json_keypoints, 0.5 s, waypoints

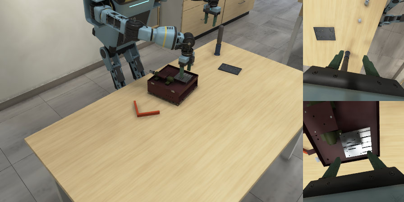R 613 -64 913, 0 0 -100, -18 98 0, 80. L 456 383 1048, -1 -1 -100, -100 1 1, 59. Base. Camera 1433 -1169 1768, -56 55 -62, 71 71 0
{"right": {"points": [613.4, -63.6, 1033.2, 622.1, -112.9, 913.2, 604.0, -14.1, 913.3]}, "left": {"points": [457.4, 383.9, 1167.9, 416.9, 383.1, 1048.3, 495.7, 382.1, 1047.6]}, "base": [0.0, 0.0, 0.000]}

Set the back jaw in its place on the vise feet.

{"right": {"points": [602.8, -80.2, 1062.0, 611.4, -129.4, 941.9, 593.2, -30.6, 942.2]}, "left": {"points": [451.4, 380.8, 1147.5, 415.4, 364.0, 1027.6, 491.3, 385.3, 1027.7]}, "base": [0.0, 0.1, 0.000]}
